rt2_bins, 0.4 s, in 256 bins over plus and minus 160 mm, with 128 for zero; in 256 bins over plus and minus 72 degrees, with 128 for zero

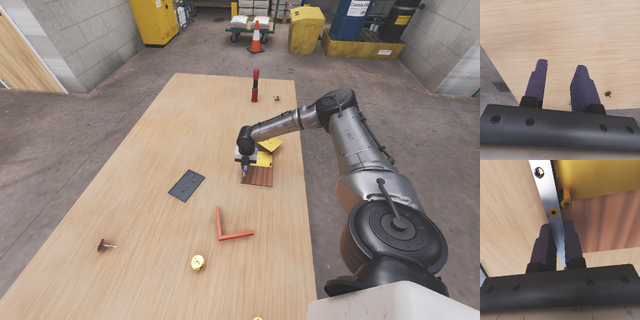R 402 -569 44, 0 0 -100, -95 -30 0, 14. L 451 252 281, 0 0 -100, 3 -100 0, 32. Base. Head -65 50. Camera 193 -69 725, 28 -58 -77, -90 -43 0

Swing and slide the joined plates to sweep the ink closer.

0 128 128 127 128 128 129 185 128 128 128 128 128 128 168 128 128 128 128 128
